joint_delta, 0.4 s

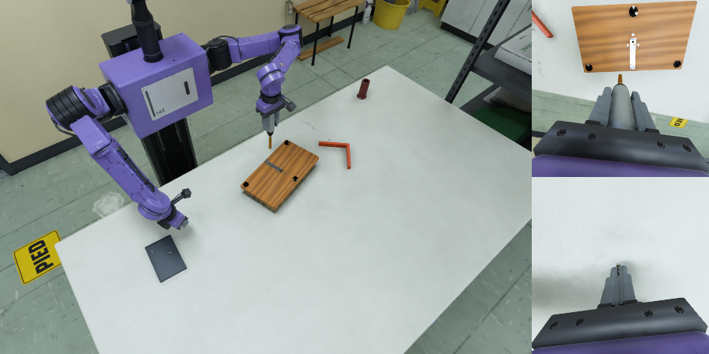R joints 135 15 6 109 15 -38 76, 456 -200 51, -8 31 -95, 97 24 0, 3. L joints 105 68 90 126 -37 -121 -79, 402 239 224, 1 0 -100, 2 -100 0, 32. Torso joints 690. Base. Camera 1097 -344 1088, -47 38 -79, 63 78 0

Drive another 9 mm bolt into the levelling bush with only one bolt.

R475710545523569425432503 L544315484462520550609468 B500500500
